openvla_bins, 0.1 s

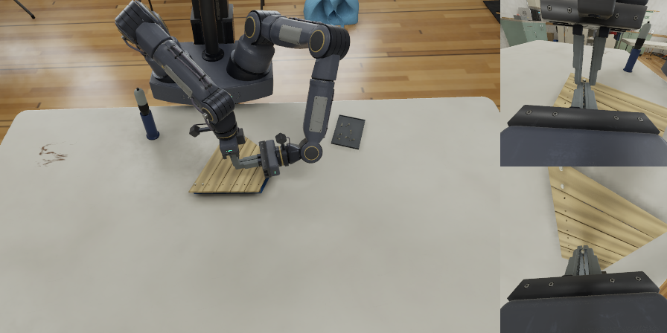R -44 -21 1185, 18 61 77, -10 -77 63, 14. L -36 -7 1202, -98 19 9, -9 -77 63, 2. Base. Camera 1011, -4 -63 -77

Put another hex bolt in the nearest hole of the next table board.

128 128 128 127 129 127 0 128 128 128 128 128 128 1 128 128 128
